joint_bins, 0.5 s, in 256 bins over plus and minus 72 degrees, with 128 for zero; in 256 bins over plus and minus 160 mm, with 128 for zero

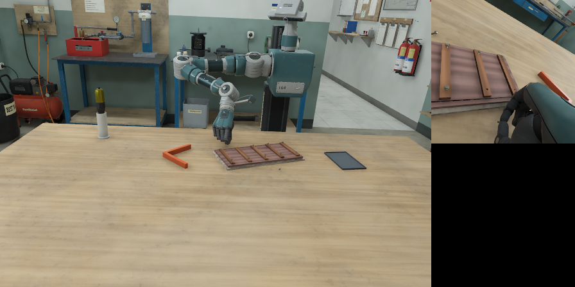R joints 60 86 -75 131 40 -60 79, 459 -293 14, 9 10 -99, 95 -31 6, 0, tips 18 39 105, 19 53 108, 7 43 69, -9 41 62, -21 40 56. Torso joints 538. Base. Camera 1686 -368 527, -92 2 -38, 0 100 4

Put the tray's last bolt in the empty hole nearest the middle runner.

138 118 134 126 139 114 73 0 128 127 129 128 128 128 128 128 128 127 128 129 127 128 129 128 128 128 128
